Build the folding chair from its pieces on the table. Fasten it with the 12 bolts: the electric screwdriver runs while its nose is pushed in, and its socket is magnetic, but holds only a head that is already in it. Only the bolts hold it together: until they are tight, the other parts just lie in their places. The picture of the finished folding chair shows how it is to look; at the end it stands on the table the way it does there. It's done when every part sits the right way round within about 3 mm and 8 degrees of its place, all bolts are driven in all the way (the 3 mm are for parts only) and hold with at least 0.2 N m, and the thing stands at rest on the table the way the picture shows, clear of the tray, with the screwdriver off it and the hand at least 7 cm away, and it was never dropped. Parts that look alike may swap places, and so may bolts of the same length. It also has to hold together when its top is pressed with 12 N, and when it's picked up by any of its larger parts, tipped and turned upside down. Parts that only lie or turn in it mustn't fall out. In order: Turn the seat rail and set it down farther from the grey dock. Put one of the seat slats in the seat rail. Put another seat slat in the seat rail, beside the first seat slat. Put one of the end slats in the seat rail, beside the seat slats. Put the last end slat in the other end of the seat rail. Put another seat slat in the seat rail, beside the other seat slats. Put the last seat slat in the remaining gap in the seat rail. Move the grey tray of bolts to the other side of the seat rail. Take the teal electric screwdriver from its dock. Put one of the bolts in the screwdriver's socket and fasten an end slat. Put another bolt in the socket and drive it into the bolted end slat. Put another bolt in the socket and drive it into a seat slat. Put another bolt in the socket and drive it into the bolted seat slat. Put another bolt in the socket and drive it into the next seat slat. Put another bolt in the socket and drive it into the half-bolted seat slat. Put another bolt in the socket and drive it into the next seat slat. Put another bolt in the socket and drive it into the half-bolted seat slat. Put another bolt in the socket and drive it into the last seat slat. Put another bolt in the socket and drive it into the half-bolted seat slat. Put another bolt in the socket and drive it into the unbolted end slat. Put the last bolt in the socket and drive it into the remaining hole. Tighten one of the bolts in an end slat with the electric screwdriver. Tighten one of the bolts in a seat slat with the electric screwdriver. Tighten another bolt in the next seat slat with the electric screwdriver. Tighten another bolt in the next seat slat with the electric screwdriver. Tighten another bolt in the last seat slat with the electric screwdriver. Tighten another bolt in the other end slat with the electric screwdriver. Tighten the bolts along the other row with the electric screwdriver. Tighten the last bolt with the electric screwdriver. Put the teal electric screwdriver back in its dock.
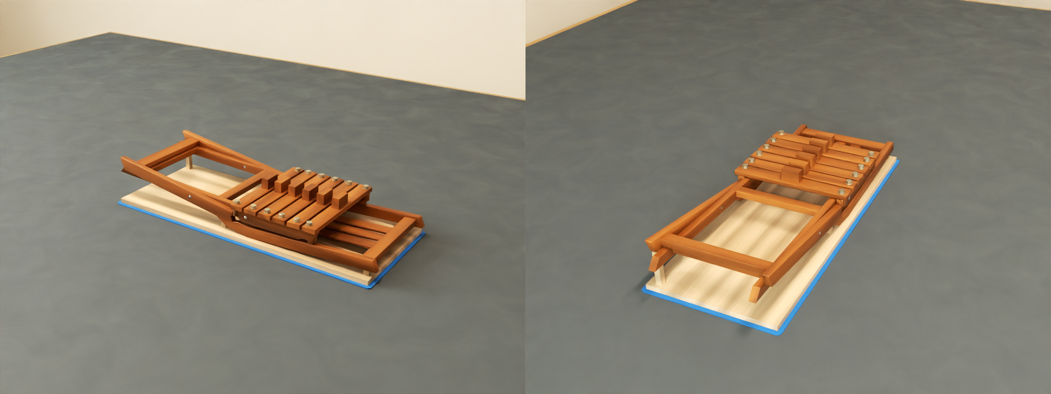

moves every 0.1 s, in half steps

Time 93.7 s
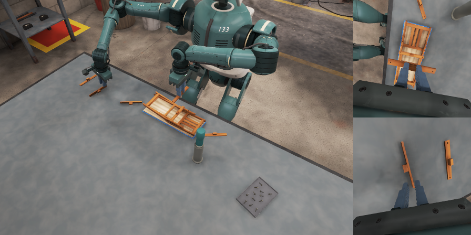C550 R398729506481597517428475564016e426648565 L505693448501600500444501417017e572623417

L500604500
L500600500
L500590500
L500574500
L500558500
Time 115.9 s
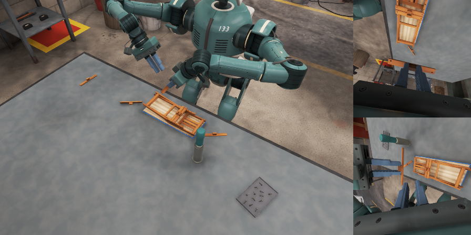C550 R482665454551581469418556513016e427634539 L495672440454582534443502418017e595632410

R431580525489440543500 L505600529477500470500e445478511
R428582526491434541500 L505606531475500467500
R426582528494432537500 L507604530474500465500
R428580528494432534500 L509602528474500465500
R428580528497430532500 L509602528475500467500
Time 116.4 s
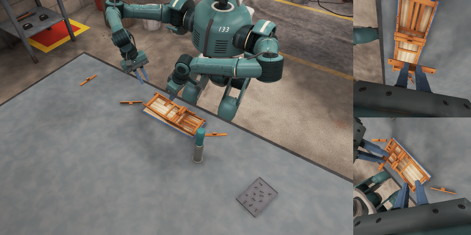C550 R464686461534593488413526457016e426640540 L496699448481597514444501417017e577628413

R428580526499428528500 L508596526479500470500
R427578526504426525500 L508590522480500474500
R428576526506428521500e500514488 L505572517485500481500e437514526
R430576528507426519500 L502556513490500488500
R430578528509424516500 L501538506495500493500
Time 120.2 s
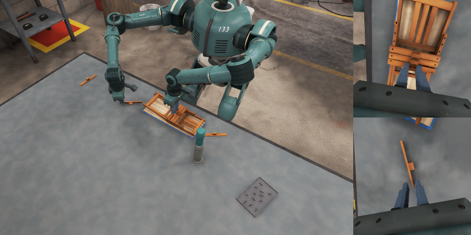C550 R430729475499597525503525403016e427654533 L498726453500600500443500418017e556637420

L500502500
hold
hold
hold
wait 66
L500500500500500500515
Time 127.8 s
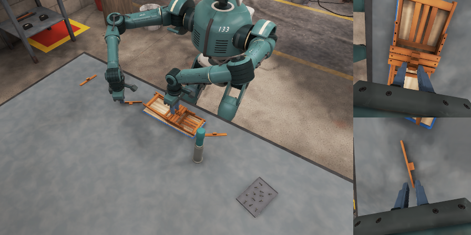C550 R430729475499597525503525403016e427654533 L498725453500600500443500418026e557636420

R499516504 L509464493
R499520506 L523456484
R501520506 L537454474
R501518506 L546460467e556468481
R499512504 L551472466
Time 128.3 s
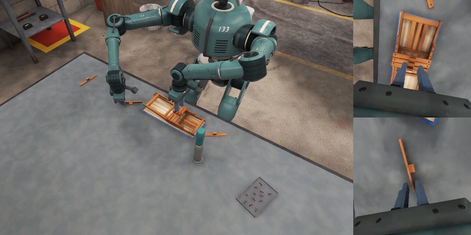C550 R430734477499597525503526403016e427656533 L505715448500600500443500418026e566629417

L544482469
R500502500 L534490478
L520494487
hold
hold
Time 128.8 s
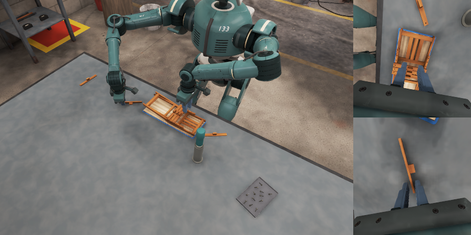C550 R430735477499597525503525403016e427656533 L513712443500600500443500418026e575627414

R500500500500500500484
L500500500
hold
hold
hold
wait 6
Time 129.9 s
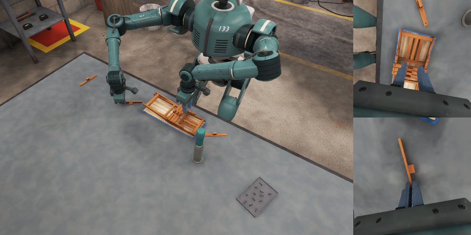C550 R430735477499597525503525403004e427656533 L513712443500600500443500418026e575627414

R500496498 L498490498502500502500
R501490496 L497478493503500507500
R501474494 L496458489508500512500
R501460494 L496440487511500516500
R508442489497496495500 L495420485517500521500
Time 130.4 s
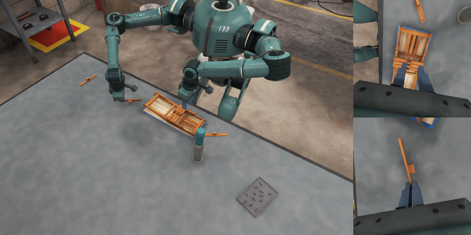C550 R430729476499597525503525403004e426654534 L512702441491599506443500418026e583626413

R519430483493492491500 L493406481518500525500e578490495
R531422473490488486500e500466502 L492398478520498528500
R541420464487484483500 L490394478521498530500e571500500
R552422456481478479500e500474498 L490396478521500530500
R563426452476474476500 L492398478522500528500e555516501
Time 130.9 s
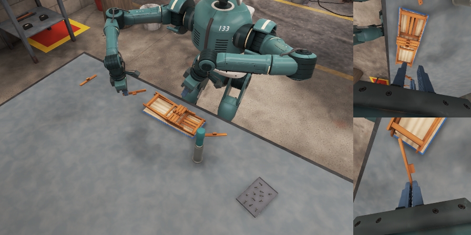C550 R440708467511599513521511403004e426648534 L509675435465591524443500418026e601624412

R568424447472472475500e503478494 L490392478520500528500
R570436447472472475500 L494402479520500528500
R569432443470472476500 L490402478520498528500
R571432443468472476500 L489416482518498523500e518502499
R570434445465472478500 L486440489515500519500
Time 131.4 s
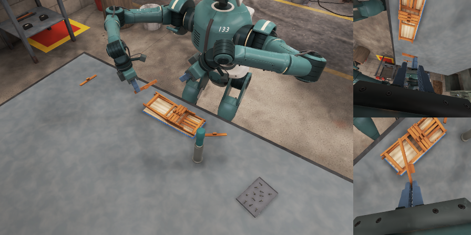C550 R459690453531595492544478413004e427644531 L507650430446575538444501417026e610627412

R572434446465472480500 L484464497510500514500
R572436448465472482500 L481494505507500509500
R570432445462474483500 L480512511
R570430445460476485500 L477524514
R568430447460476485500 L479526515
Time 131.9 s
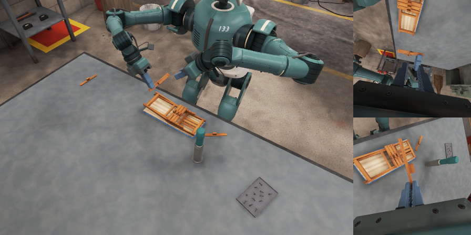C550 R477673439549582471556445438004e429644525 L501651432442570540444501417026e608628411

R561434452464478488500 L479526515
R550444460469484491500 L484522511
R538458470477488494500e507496483 L486516510
R524474480485492495500 L491510507
R512486488
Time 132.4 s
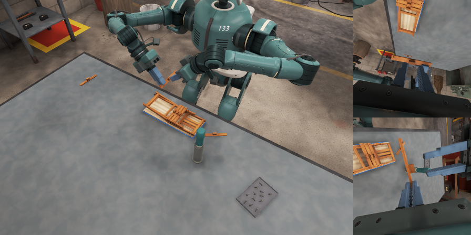C550 R488661430558571461559430459004e431644519 L498655435442570540444501417026e604629411

R505496495
R500498500498500500500
hold
hold
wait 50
L498504502
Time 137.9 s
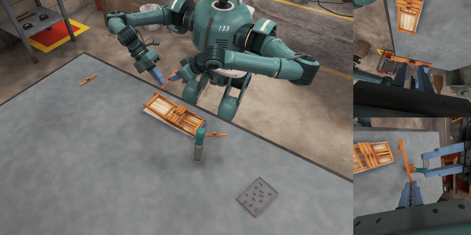C550 R488661430558571460558429460004e431645519 L498655435442570540444501417026e604629411

L493508505
L488512508500502498500
L486514510
L486516510
L488516510
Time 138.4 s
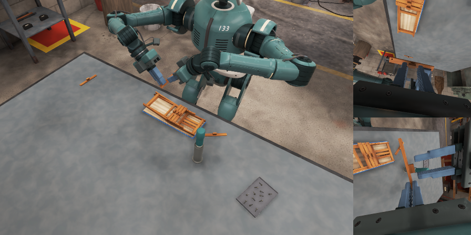C550 R488661430558571460558429460004e431645519 L495658437443571541443502418026e601630410

L490512508
L493508505
hold
hold
L500500500500500500486
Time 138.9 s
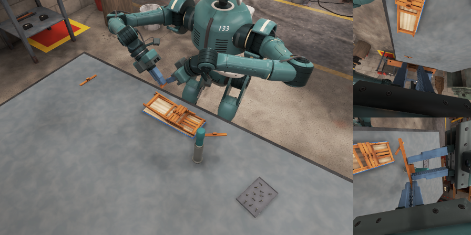C550 R488661430558571460558429460004e431645519 L494660438443571541443501418026e600630410

hold
hold
hold
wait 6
R502500500500500500520
hold
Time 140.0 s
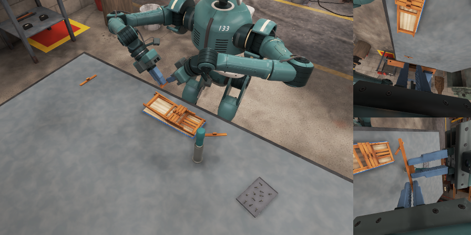C550 R488661430558571460558429460011e431645519 L494660438443571541443502418017e600630410

hold
hold
R498500500
R496494501
R489488506
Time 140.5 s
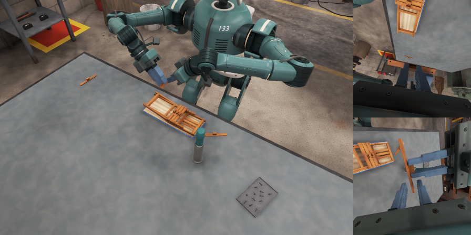C550 R487660430558571460558429460024e431644519 L494660438443571541443502418017e600630410

R480478513502500500500
R468472521504500503500
R451472534507500509500 L504510501497500495500
R437476546511500518500 L510524502493500493500
R421488555518500525500 L516546503490500486500
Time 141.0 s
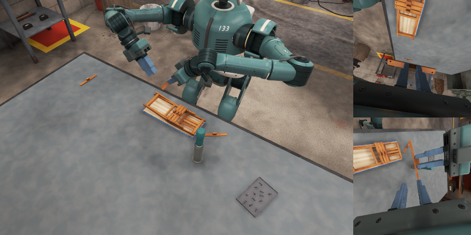C550 R475654439552578465564438456024e430640524 L495663438445574539443501418017e600630410

R411498560523500532500 L524566502485500479500e493486505
R404504564526500537500e499462530 L530586505480500472500
R401504568528500539500 L535598506477500468500
R399504570527500541500 L539604507476500465500
R397504569528500539500 L540604505476500465500
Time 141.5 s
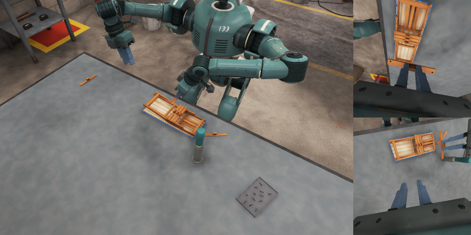C550 R450654456522596485579473445024e429632532 L504688439468592523443501418017e596627411

R406502563526500537500e503468527 L539604507476500465500e450486508
R419502555523500532500e507458528 L539604509476500465500
R442500541516500525500e508460524 L535598508477500468500
R461502528511500516500e507470517 L532590505478500472500
R480502513 L524574502485500479500
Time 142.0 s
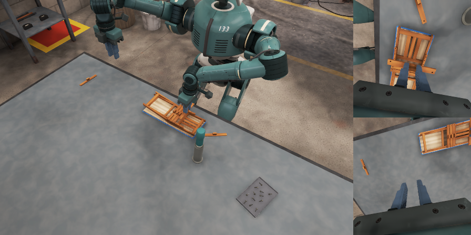C550 R434655467501600500582499443024e430624538 L513713441495600503444500417017e580626413

L518560501490500486500
R500500500 L510540500495500493500
L504524503
L500510502
hold
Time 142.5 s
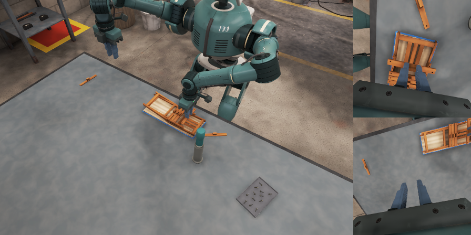C550 R434655467500600500582500443024e430623538 L515721441500600500444500417017e575629414

hold
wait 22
L500502500
L500506500498502500500
L500512500
L502516500500502500500
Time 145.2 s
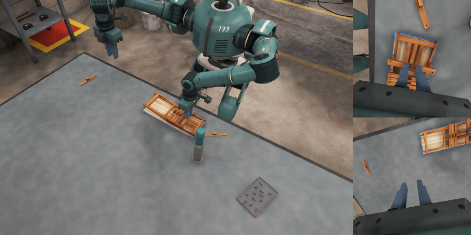C550 R434655467501600500582500443024e430624538 L515722441500600500443500418017e574630414

L502518498
L500518498
L498514500500502500500
L498512500
hold
